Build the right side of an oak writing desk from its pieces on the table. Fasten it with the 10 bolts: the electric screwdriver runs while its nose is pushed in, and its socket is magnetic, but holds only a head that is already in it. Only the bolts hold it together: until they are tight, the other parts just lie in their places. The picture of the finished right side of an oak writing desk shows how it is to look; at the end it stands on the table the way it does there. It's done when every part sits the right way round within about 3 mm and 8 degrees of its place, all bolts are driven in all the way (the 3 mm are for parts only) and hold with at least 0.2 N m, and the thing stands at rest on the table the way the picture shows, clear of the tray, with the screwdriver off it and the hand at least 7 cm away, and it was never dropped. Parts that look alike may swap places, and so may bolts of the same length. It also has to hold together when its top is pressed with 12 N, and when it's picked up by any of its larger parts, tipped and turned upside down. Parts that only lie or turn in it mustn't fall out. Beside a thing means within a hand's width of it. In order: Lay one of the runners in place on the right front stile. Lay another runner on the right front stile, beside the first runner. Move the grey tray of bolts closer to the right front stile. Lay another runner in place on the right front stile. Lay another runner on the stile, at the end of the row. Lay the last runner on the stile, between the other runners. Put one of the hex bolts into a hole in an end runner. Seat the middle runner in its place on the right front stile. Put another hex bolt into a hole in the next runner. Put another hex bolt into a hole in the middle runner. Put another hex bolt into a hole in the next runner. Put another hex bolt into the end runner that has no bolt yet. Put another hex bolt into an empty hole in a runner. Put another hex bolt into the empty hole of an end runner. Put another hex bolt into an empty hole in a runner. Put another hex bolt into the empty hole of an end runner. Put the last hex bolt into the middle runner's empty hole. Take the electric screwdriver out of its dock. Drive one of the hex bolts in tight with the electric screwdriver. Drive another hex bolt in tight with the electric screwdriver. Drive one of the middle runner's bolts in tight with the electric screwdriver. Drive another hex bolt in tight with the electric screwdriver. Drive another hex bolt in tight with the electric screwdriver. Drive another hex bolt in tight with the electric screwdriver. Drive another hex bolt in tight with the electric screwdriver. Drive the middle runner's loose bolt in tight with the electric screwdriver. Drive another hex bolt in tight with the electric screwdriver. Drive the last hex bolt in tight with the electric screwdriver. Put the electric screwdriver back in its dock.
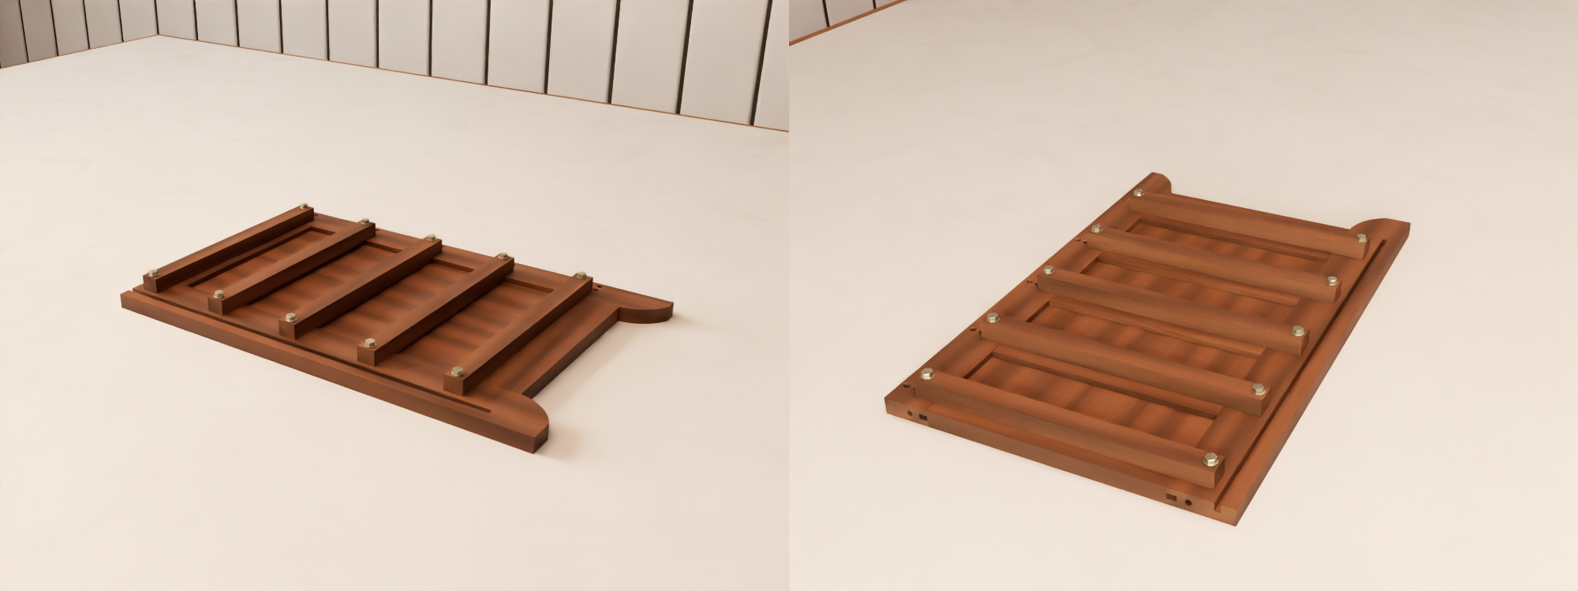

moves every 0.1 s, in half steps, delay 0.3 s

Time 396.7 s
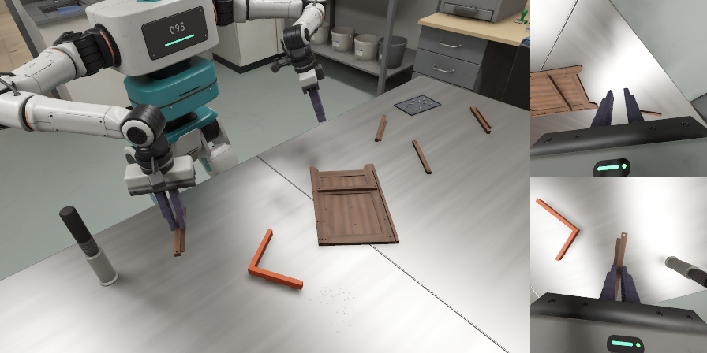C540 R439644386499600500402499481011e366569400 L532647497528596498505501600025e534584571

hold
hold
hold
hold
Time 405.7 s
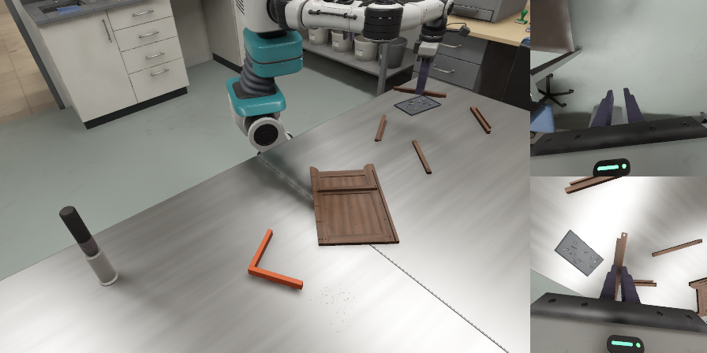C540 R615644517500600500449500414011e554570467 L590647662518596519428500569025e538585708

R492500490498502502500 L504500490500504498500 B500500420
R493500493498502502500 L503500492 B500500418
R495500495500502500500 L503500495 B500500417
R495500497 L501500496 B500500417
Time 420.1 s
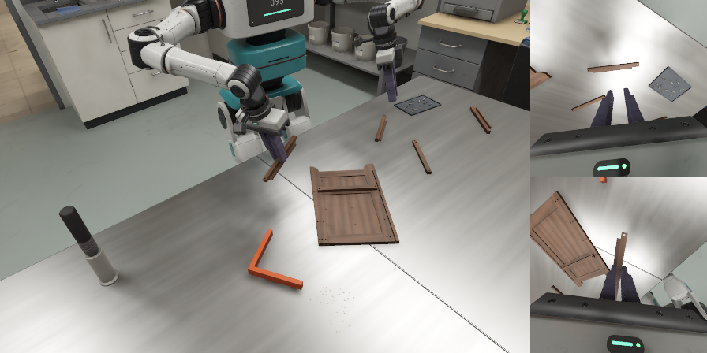C540 R502647447527595518422510562011e420575474 L595647519524596490537500593025e622585587

R571506511510534508500 Le500500500
R571508511506534511500e567494495
R569512511503534514500
R567510506500532515500
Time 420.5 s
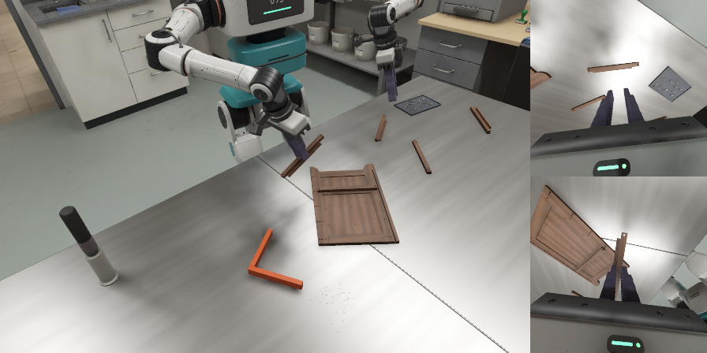C540 R518648449530593520441502581011e433576472 L595647519525596489537501593025e622584587

R562518508498530516500
R560522507494530519500
R555526507494530521500
R547534506492530520500
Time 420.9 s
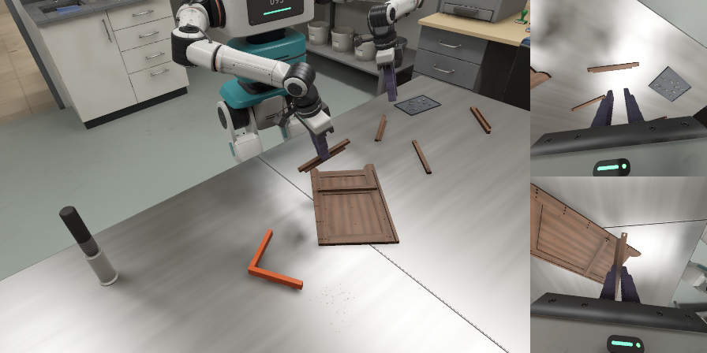C540 R532651451522596515463495593011e450574473 L595647519524596490537500593025e622584587

R537542504490528520500
R524548503488528519500
R514546503490524515500
R506540502492516510500
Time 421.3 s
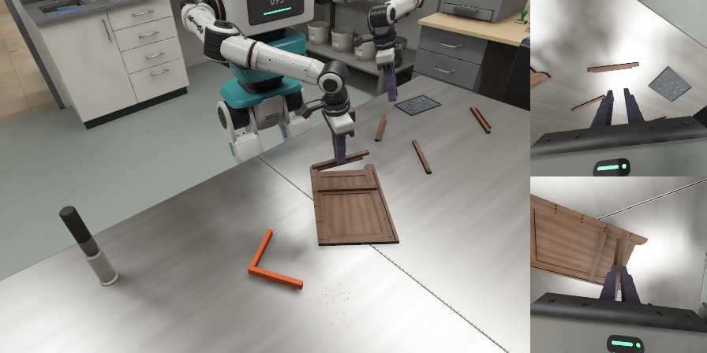C540 R542657453510599507483495598011e465575477 L595647519524596490537500593025e622584587

R502534501495508507500
R502526501
R500516500
R498506499498500499500
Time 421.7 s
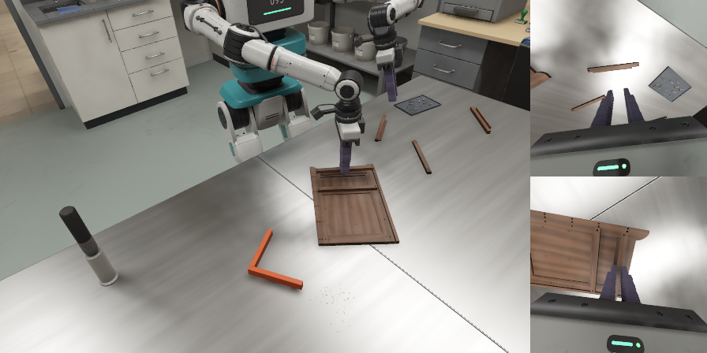C540 R545668454500600499499501600011e479581484 L595647519524596490537500593025e622584587

hold
hold
hold
hold
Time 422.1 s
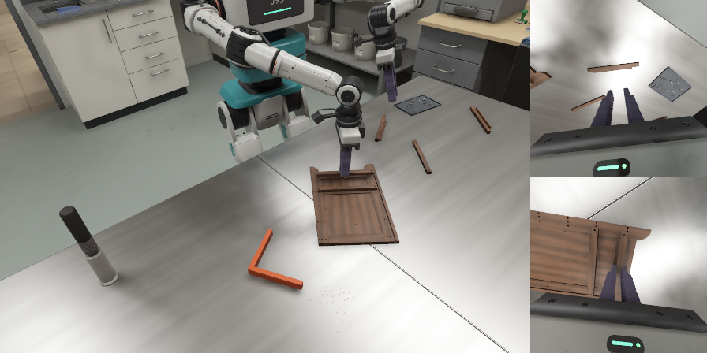C540 R545670454500600498499502600011e479582484 L595647519524596490537500593025e622584587

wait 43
R500504500501500503500
R499506497502500505500
R499506497
R500504500
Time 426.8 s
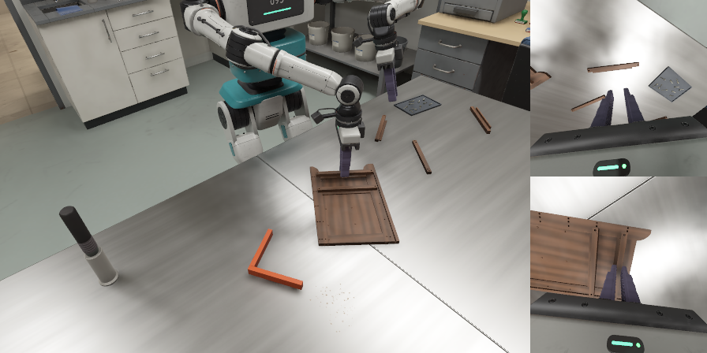C540 R545670454499600498499501600011e480582484 L595647519524596490537500593025e622584587

R500504500
hold
R503502499
hold
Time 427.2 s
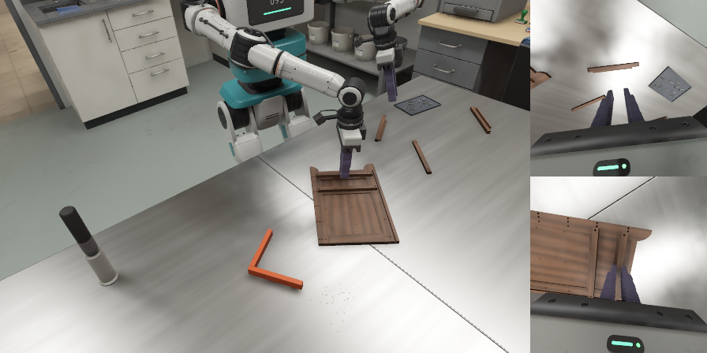C540 R545671453498600499499501600011e482584486 L595647519524596490537500593025e622584587

R502502501
R502504501500500496500
R503504499
R501504498
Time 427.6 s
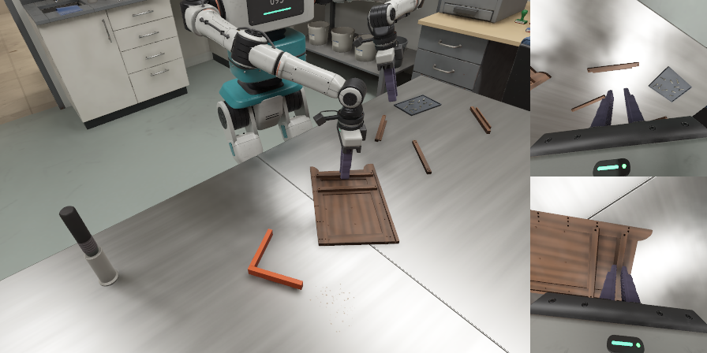C540 R545671453497600499499501600011e482584486 L595647519524596490537500593025e622584587

R500504500
R500506500
R500508500
R498508499
